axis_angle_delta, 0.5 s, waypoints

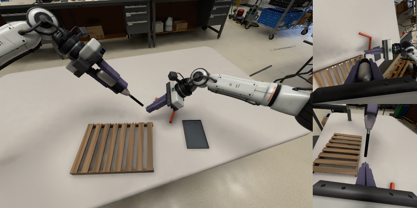R 521 41 93, 0 74 -68, 100 0 0, 2. L 514 148 227, 0 -59 -81, 0 -81 59, 36. Base. Head 1 48. Camera 149 2 542, 67 2 -74, 2 -100 0

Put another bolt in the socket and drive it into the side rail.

right position: 0.3 0.3 0.5; rotation: 0.69 -0.38 -0.61 0.3; gripper: 0.0
left position: 0.0 0.0 0.1; gripper: 2.6
base: 0.0 0.0 0.0
